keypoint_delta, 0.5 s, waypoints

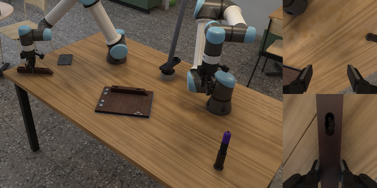R -685 1068 1724, 0 100 0, -5 0 -100, 29. L 337 807 1184, 0 100 0, 21 0 -98, 65. Camera 1866, 2 59 81, 100 -4 0

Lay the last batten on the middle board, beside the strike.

R547454477499500491500500510 L537507390540499526460500471
